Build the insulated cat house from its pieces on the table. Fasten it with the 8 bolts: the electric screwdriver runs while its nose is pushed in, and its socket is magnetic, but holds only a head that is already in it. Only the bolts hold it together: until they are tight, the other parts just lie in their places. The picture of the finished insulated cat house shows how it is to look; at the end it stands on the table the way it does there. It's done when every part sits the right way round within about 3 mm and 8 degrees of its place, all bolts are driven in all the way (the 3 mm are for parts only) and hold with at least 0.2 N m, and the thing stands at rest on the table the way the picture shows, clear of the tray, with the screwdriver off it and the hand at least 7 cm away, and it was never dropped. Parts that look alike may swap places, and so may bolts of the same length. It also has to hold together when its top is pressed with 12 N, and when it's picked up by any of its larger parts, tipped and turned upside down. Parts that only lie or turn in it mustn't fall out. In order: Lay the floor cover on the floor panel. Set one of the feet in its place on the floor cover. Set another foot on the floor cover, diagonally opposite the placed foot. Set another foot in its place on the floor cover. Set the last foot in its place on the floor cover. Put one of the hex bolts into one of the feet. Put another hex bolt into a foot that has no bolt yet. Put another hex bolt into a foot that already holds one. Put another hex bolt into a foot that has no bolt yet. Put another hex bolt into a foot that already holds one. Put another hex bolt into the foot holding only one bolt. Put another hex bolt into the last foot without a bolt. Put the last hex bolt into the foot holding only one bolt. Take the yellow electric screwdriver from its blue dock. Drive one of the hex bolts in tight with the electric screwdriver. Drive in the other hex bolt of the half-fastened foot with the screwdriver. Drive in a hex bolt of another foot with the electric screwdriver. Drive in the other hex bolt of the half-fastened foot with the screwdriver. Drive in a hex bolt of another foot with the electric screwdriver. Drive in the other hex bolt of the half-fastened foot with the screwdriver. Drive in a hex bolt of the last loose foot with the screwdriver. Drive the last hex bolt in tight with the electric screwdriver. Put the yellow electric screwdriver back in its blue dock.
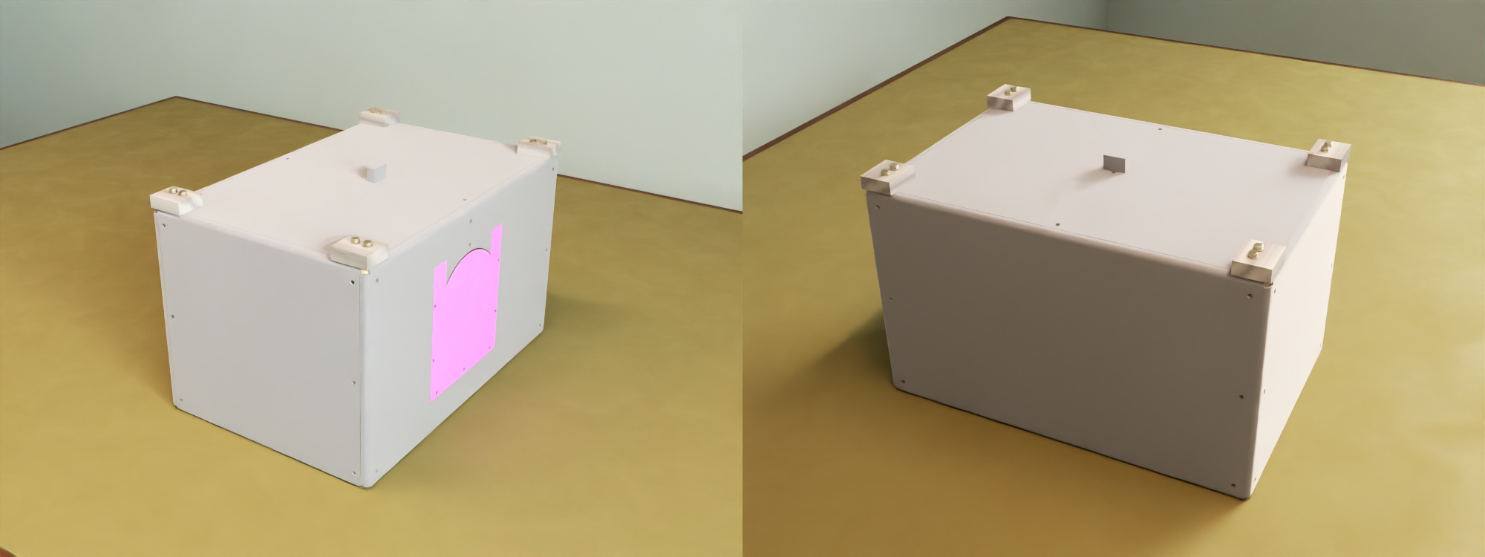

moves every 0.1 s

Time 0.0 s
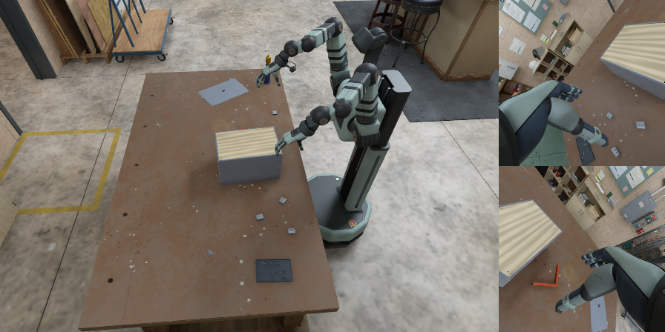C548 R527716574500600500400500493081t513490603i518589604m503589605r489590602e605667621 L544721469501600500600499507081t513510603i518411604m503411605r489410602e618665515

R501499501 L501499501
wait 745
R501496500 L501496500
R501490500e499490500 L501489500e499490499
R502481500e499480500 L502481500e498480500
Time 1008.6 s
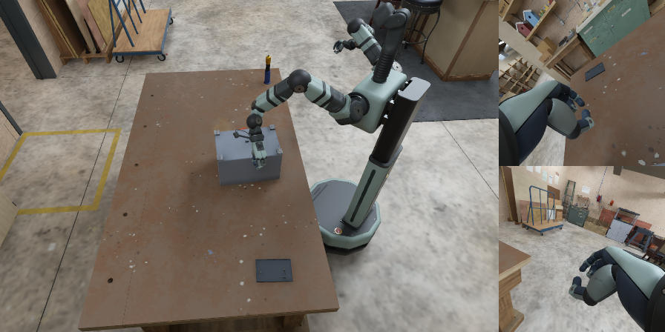C548 R642753726443581514495480598005t514526591i515552592m505536562r492534555e644682654 L512761479490598483459511590002t515471590i515449591m505464562r491466555e554674514

L516522474507482503500
L515525474506482502500
L514527475506482502500
L513529475506482501500
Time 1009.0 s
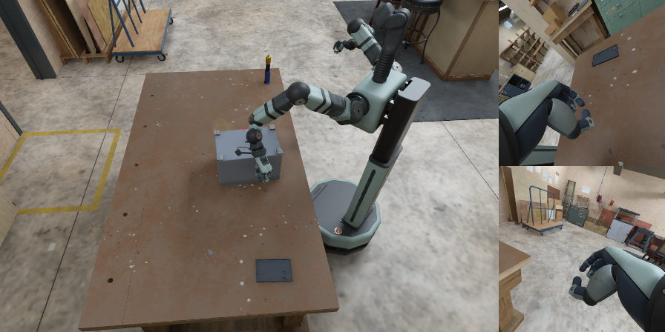C548 R642753726443581514495480598005t514526591i515552592m505536562r492534555e644682654 L518772469490599490436501577002t515471590i515449591m505464562r491466555e552680502

L512531475505482499500
L511534476505482498500
L509537479505482497500
L507538483505484496500
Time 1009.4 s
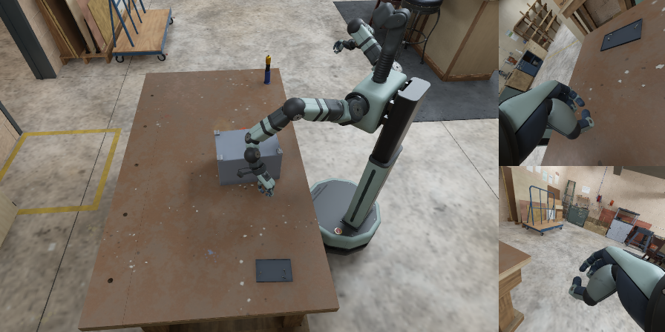C548 R642753726443581514495480598005t514526591i515552592m505536562r492534555e644682654 L522787459495600496418498558002t515471590i515449591m505464562r491466555e548694495

L506537487504486496500
L505530492502490497500
L504520496501494498500
L503511499501497500500
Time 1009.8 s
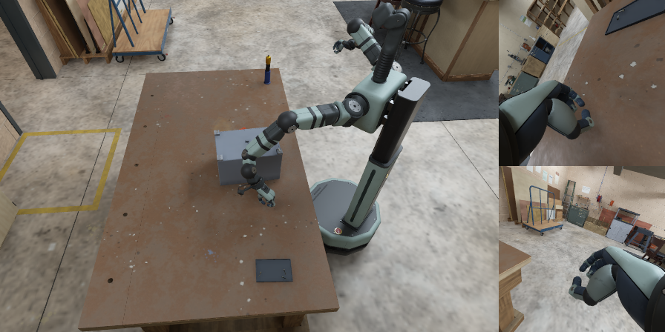C548 R641753726443581514495480598005t514526591i515552592m505536562r492534555e644682654 L524800455501600499410501544002t515471590i515449591m505464562r491466555e545710496

hold
hold
L501499500500500500500
hold
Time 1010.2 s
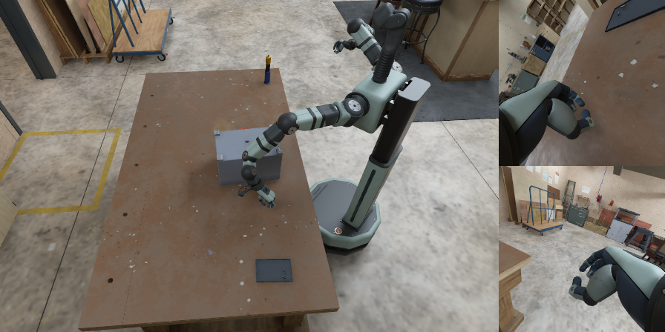C548 R642753726443581514495480598005t514526591i515552592m505536562r492534555e644682654 L524801455500600500410500543002t515471590i515449591m505464562r491466555e545711496

L501499500
hold
hold
B499501500
B495507500
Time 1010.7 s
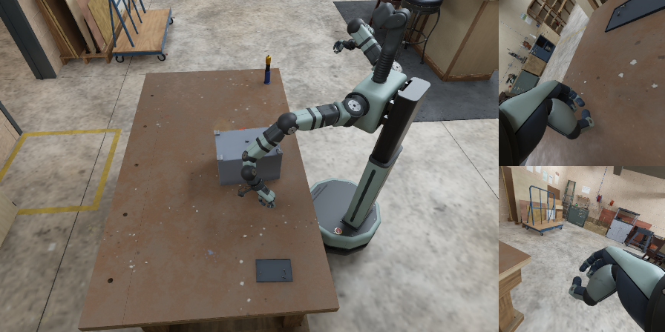C548 R642753726443581514495480598005t514526591i515552592m505536562r492534555e644682654 L524801455500600500410501543002t515471590i515449591m505464562r491466555e545711496

B489517500
B481527500
B475536500
B469543500
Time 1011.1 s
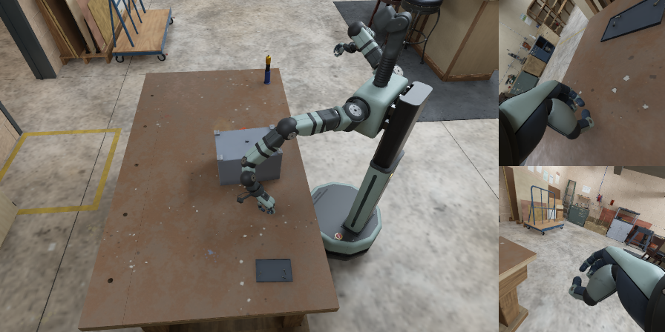C548 R641754718443581513495480598005t514526591i515552592m505536562r492534555e643682642 L523800446500600499410501543002t515471590i515449591m505464562r491466555e544711483

B466549499
B463553499
B461555500
B461555500
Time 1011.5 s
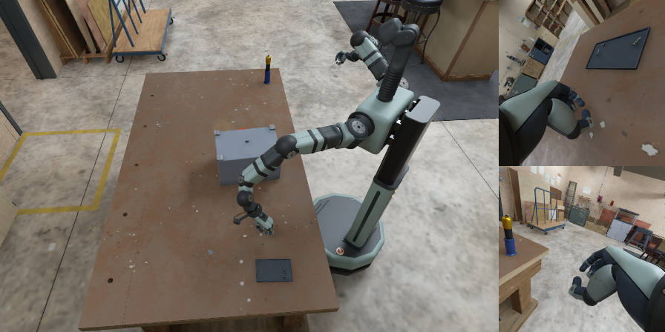C548 R639753691443581514495480598005t514526591i515552592m505536562r492534555e641682616 L520801420500600500410500544002t515471590i515449591m505464562r491466555e541711457

B462554500
B466550500
B469544500
B474537499
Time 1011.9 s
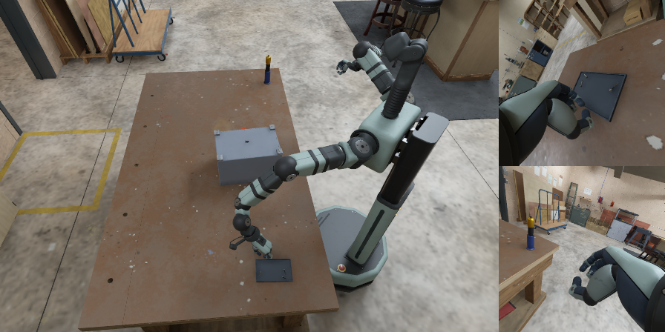C548 R635752662443581514495480598005t514526591i515552592m505536562r492534555e638682590 L517801391500600500410500543002t515471590i515449591m505464562r491466555e538711432

B480528499
B487519500
B494509500
hold
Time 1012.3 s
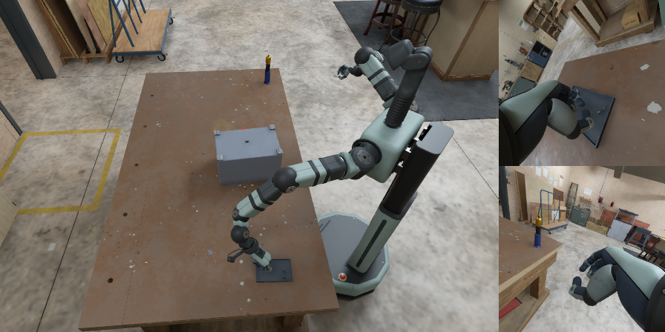C548 R634752651443581514495480598005t514526591i515552592m505536562r492534555e637682580 L516801380500600500410500544002t515471590i515449591m505464562r491466555e537710421

hold
hold
hold
hold
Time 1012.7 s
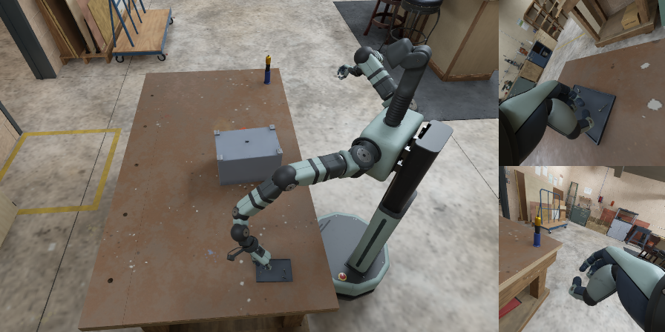C548 R635753652443581514495480598005t514526591i515552592m505536562r492534555e637682580 L516801381500600500410500544002t515471590i515449591m505464562r491466555e537711422

hold
hold
hold
hold
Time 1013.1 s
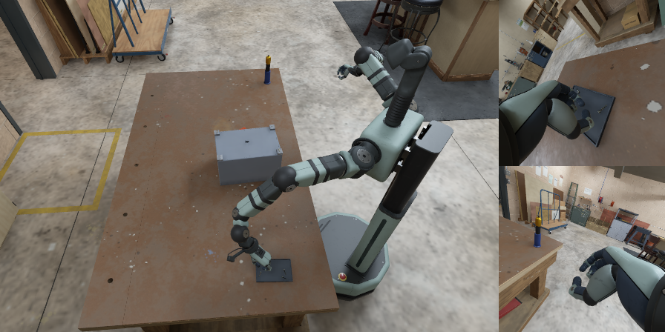C548 R634753652443581514495480598005t514526591i515552592m505536562r492534555e637682579 L516801381500600500410501544002t515471590i515449591m505464562r491466555e537711422

hold
hold
hold
hold
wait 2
